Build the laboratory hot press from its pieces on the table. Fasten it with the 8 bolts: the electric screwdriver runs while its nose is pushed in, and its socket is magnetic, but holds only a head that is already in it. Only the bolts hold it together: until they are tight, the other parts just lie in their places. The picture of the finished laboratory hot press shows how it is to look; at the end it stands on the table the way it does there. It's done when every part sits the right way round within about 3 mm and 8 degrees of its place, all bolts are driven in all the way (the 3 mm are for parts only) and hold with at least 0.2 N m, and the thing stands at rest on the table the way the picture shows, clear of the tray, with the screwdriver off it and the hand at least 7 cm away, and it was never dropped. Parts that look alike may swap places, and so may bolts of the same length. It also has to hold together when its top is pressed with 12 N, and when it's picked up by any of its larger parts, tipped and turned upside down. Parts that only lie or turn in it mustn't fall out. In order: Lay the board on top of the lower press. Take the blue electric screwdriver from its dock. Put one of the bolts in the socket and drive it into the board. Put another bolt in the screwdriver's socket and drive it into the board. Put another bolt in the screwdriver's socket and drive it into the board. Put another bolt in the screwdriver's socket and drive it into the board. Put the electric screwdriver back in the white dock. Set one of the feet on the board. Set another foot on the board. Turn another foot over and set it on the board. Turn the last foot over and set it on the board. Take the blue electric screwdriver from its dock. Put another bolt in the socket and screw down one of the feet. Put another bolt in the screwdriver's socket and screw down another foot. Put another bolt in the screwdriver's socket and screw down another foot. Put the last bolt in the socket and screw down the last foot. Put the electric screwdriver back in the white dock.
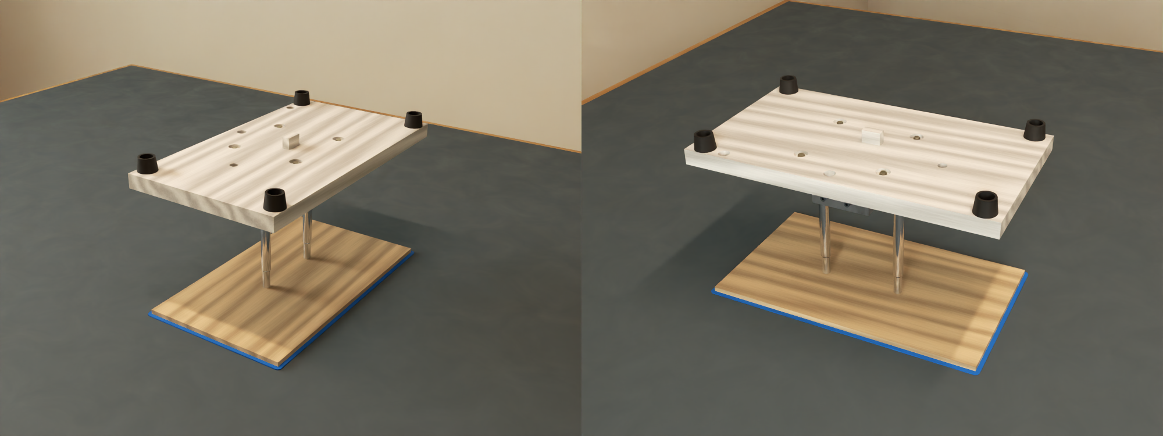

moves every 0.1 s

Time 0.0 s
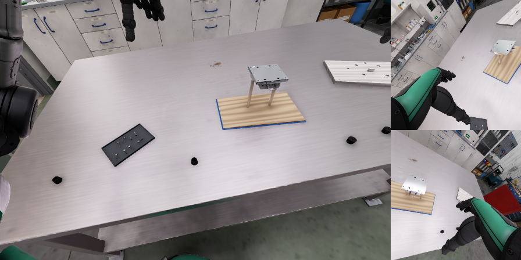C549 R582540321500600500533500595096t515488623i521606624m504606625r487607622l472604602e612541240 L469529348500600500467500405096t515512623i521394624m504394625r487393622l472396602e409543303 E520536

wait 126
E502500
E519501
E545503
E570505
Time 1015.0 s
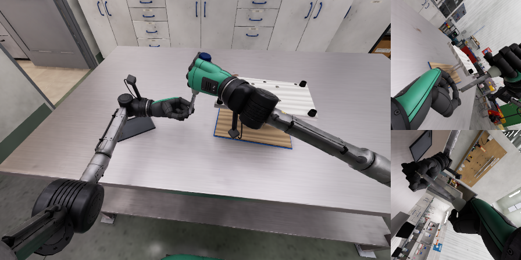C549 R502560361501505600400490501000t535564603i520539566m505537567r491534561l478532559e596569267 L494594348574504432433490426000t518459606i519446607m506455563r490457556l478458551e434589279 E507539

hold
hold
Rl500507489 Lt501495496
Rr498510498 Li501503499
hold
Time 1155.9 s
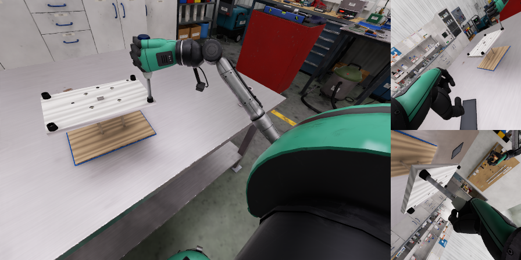C547 R461556369428508569433515428000t535564603i520539566m505537566r491534561l478532559e568585309 L385564250496594534512534407017t517476607i517430608m507457574r490460566l479461560e414589161 E458539

Rr498509495
R499504501500500500500l500508490
R499500501499500499500i500508491
R499497500
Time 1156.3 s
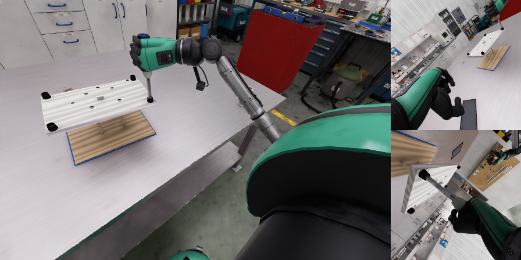C547 R461555369428510569433515428000t535564603i520539566m505537566r490534562l478532559e568585310 L385564250496594534512534407017t517476607i517430608m507457574r490460566l479461560e415589161 E458539

R499495499500500500500m500508495
R500492499500500500500
R501487499
R502482499500501500500
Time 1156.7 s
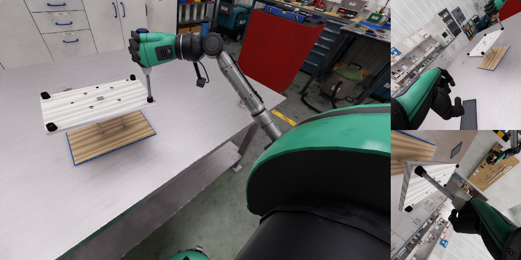C545 R462549372427510568434515427000t535564603i520539566m505537566r490534562l478532559e569580315 L387561253495594534513534407017t517476607i517430608m507457574r490460566l479461560e418585164 E458539

R503476501500503500500r499509495
R511475507499506500500
R525481515499511500500
R536491521500515500500
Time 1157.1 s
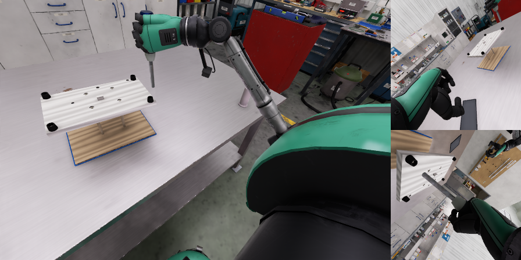C545 R467540376434510574427515433000t535564603i520539566m505537566r490534562l478532559e572576318 L387561253496594534513534407017t517476606i517430608m507457574r490460566l479461560e418585164 E458539

R541500523500515500500r499508494
R541504523500514499500
R541506524500514499500
R541507524500515500500
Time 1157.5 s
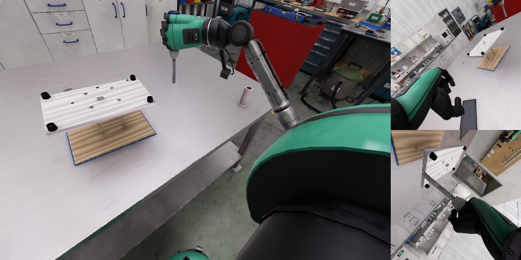C545 R485541386451509586415516450000t535564603i520539566m505537566r491534562l478532559e579577312 L387561253496594534513534407017t517476607i517430608m507457574r490460566l479461560e418585165 E458539

R542507523499515500500
R542506522499515500500
R542506523500515500500
R543506523500515499500e502508490
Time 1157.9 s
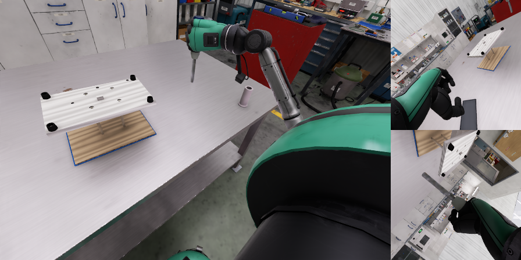C545 R503544397470509595406515469000t535564603i520539566m505537566r491534562l478532559e583580307 L387561253496594534513534407017t517476607i517430608m507457574r490460566l479461560e418585165 E458539

R543506522499515499500m500509495
R543507522499516500500
R543507522500516500500
R543507521500515500500
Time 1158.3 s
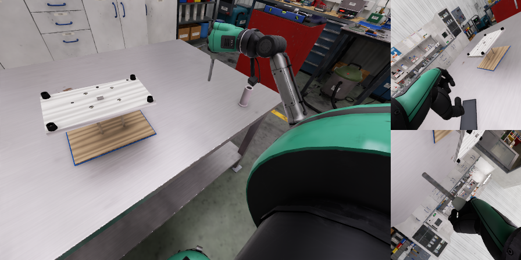C545 R522547407491509599402515490000t535564603i520539566m506537566r491534562l478532559e583582303 L387561253496594534513534407017t517476606i517430608m507457574r490460566l479461560e418585164 E458539

R543506520499515500500
R543506520499515500500
R543506520500515500500r500509495
R543506519500515499500e496504500
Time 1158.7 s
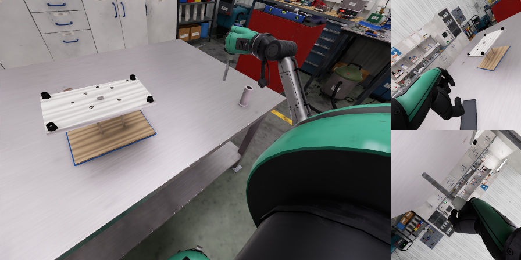C545 R541549416512509599402515511000t535564603i520539566m506537566r491534562l478532559e584583302 L387561253495594534513534407017t517476606i517430608m507457574r490460566l479461560e417585164 E458539

R544507519499516500500
R544507519499516500500
R543506520500515500500
R543506519500515500500r498508494
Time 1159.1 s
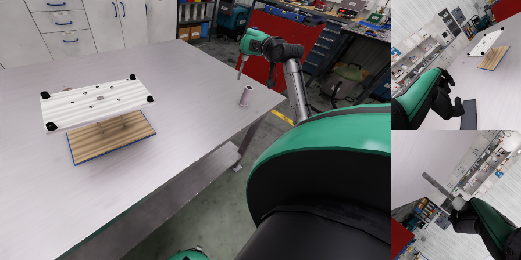C547 R563554423535509593407515533000t535564603i520539566m506537566r491534562l478532559e583585301 L387562254496594534512534407017t517476607i517430608m507457574r490460566l479461560e416586165 E458539

R543506519500515500500
R542507518500515500500
R538509515500515500500e489500509
R529512511499513500500
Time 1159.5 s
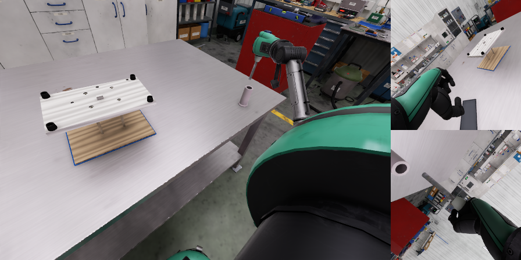C545 R577555432551509586414515549000t535564603i520539566m506537566r491534562l478532559e580582306 L387560253495594534513534407017t517476606i517430608m507457574r490460566l479461560e417585164 E458539

R517514506499509500500
R508514502500506500500
R502513500
R500508499
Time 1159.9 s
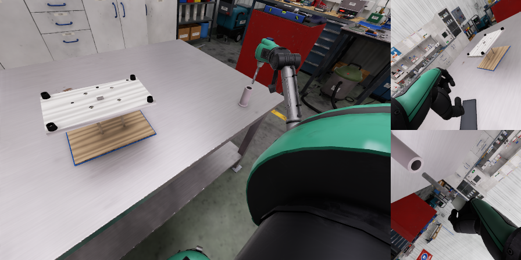C545 R584562434561509579421516559000t535564603i520539566m506537566r491534562l478532559e577585306 L387561253496594534513534407017t517476606i517430608m507457574r490460566l479461560e417585164 E458539

R499504499r499509495
hold
hold
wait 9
Ri500507490
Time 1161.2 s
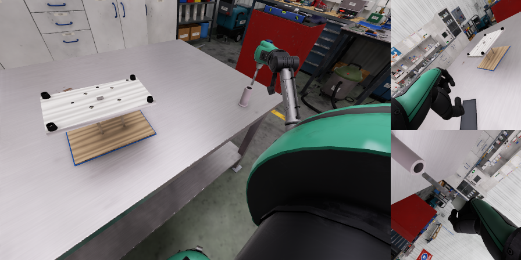C545 R584564434561509579421516559000t535564603i520539566m505537566r491534562l478532559e576585306 L387561253495594534513534407017t517476607i517430608m507457574r490460566l479461560e417585164 E458539

Rm499508495
Rr499508494
hold
hold
hold
hold
hold
hold
hold
hold
hold
Rm500509495
hold
hold
Rr499509495
hold
hold
hold
hold
Ri500508491
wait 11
Rm500508495
hold
hold
hold
Rr498508494
hold
hold
hold
hold
hold
hold
Rr499509495
hold
hold
Rr499508494
R499501500
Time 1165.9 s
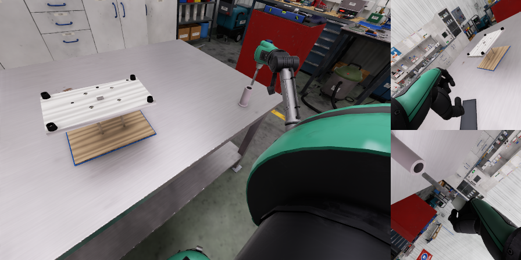C545 R584564434561509579421516559000t535564603i520539566m506537566r490534562l478532559e576585306 L387561253495594534513534407017t517476606i517430608m507457574r490460566l479461560e417585164 E458539

R498503501i501507490
R498505501
R498504500
R498504500
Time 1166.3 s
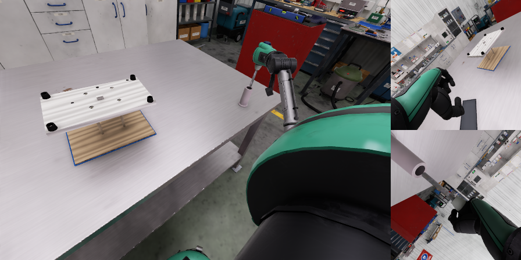C545 R583566435561509579421516559000t535564603i521539566m506537566r490533561l478532559e576586306 L387561253495594534513534407017t517476606i517430608m507457574r490460566l479461560e418585164 E458539

R499504500
R500505500
R500505500
R499505500
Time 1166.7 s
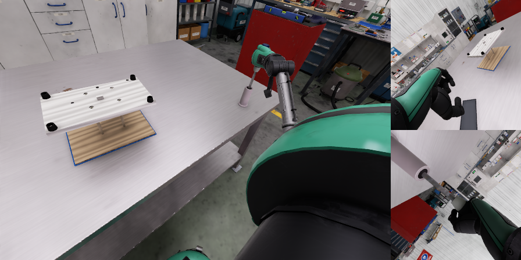C545 R583568435561509579421516559000t535564603i521539566m506537566r490533561l478532559e575586305 L387561253495594534513534407017t517476607i517430608m507457574r490460566l479461560e417585164 E458539

R499504500i500508491r500509495
R500504499
R500503499
hold
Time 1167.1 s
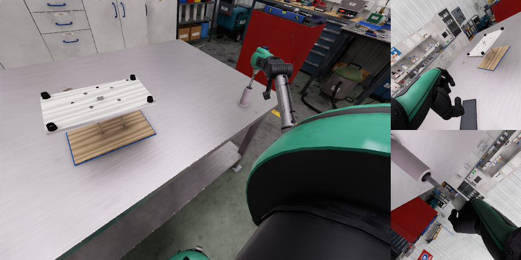C545 R583570435561509579421516559000t535564603i520539566m506537566r491534562l478532559e575587305 L387561253495594534513534407017t517476606i517430608m507457574r490460566l479461560e418585164 E458539

R500500500
Rr498508495
hold
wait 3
Rm499509495
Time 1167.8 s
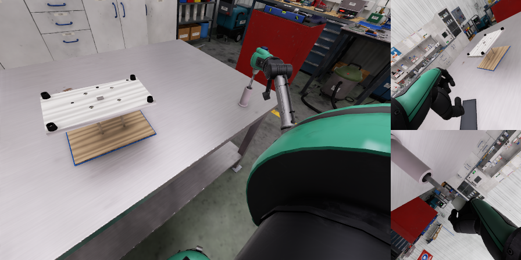C545 R583570435561509579421516559000t535564603i520539566m506537566r490534562l478532559e575587305 L387561253495594534513534407017t517476606i517430608m507457574r490460566l479461560e417585164 E458539

R500507499
R501516499
R501522499e494508494
R500523499i500508490
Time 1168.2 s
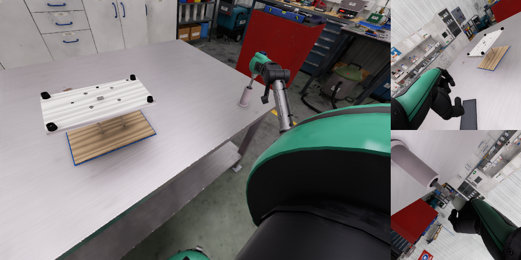C545 R583575435561509579421516559000t535564603i520539566m505537566r490534562l478532559e574589303 L387561253495594534513534407017t517476607i517430608m507457574r490460566l479461560e417585164 E458539

R499521499
R500518499
R500515499
R500511499
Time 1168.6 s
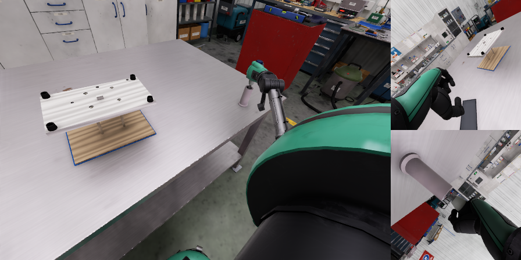C545 R583584435561509579421516559000t535564603i520539566m505537566r490534562l478532559e573591301 L387560253495594534513534407017t517476606i517430608m507457574r490460566l479461560e417585164 E458539

hold
R500501499
hold
Rl501508490
R500499500
Rm500508495r500508494
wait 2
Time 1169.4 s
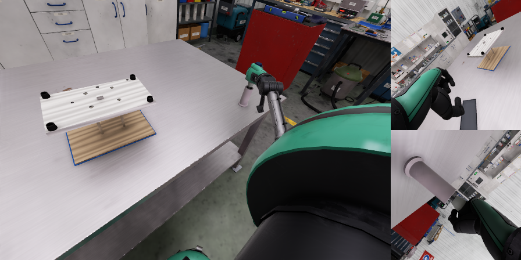C545 R583586434561509579421516559000t535564603i520539566m505537566r491534561l478532559e573591301 L387561253495594534513534407017t517476607i517430608m507457574r490460566l479461560e417585164 E458539

R500500500
R499502500
R499503500
R500504500r498509495
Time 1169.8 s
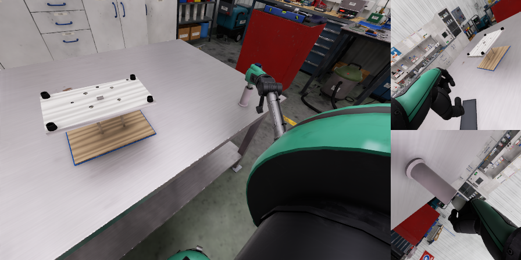C545 R583587435561509579421516559000t535564603i520539566m505537566r491534561l478532559e573591301 L387561253495594534513534407017t517476607i517430608m507457574r490460566l479461560e417585164 E458539

R500504500
R500505500
R500505499l500508490
R500505499
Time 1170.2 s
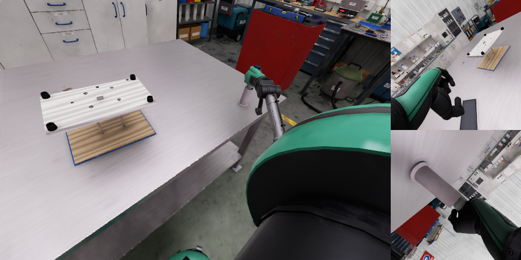C545 R583590435561509579421516559000t535564603i520539566m505537566r490534562l478532559e572591300 L387561253495594534513534407017t517476607i517430608m507457574r490460566l479461560e417585164 E458539

R501505499
R501505500
R500504500
R500499500
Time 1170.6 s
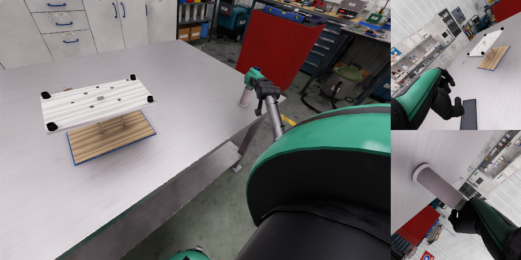C545 R583591435561509579421515559000t535564603i520539566m505537566r490534562l478532559e573591301 L387561253495594534513534407017t517476607i517430608m507457574r490460566l479461560e418585165 E458539

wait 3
Rr499508494
hold
hold
Ri500508491
hold
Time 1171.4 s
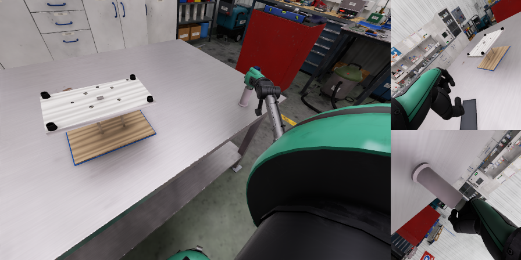C545 R583591435561509579421516559000t535564603i520539566m505537566r491534562l478532559e573591300 L387561253495594534513534407017t517476607i517430608m507457574r490460566l479461560e417585164 E458539

Rt499500500i500500502m500502499r500502499l500503497
Rt499491508i500497521m500501506r500502501
Rt497466521i501512548m500511535r499502521l500501507
Rt487443522i502548555m499539553r497528552l499509532
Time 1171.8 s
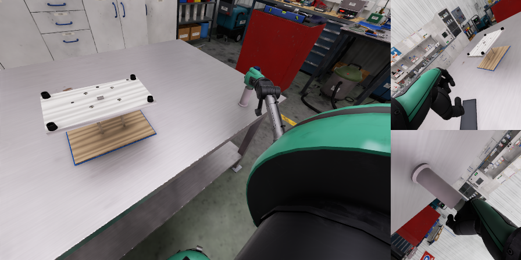C545 R583591435561510579421516559000t535551614i520536591m504537580r490533569l477532563e573591300 L387561253495594534513534407017t517476607i517430608m507457574r490460566l479461560e418585165 E458539

Rt482440510i502567534m500559546r495556556l496540547
Rt487460500m500555521r498563533l490567531
Rt492479496i499522497m498531504l495557508
Rt496491498i499507498m499514500l503527495
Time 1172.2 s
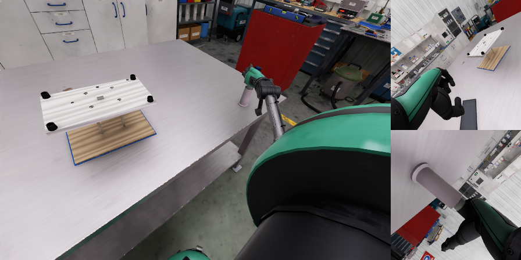C545 R583590435561510579421516559096t517491624i521604625m504603626r487598624l470597606e573591300 L387561253496594534513534407017t517476606i517430608m507457574r490460566l479461560e418585165 E458539

Rr500511498l503509495
Rl502506496
hold
hold
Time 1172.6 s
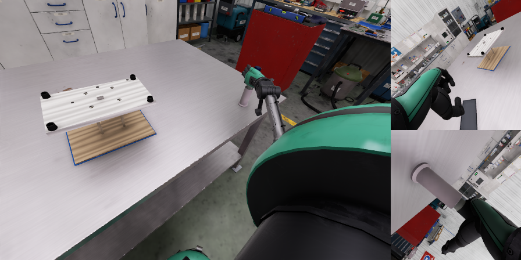C545 R583591435561510579421516559096t515488623i521605625m504606626r487606622l472604602e573591300 L387561253496594534513534407017t517476607i517430608m507457574r490460566l479461560e418585165 E458539

R498500498l500501500
R488499490
R478498481
R469497474
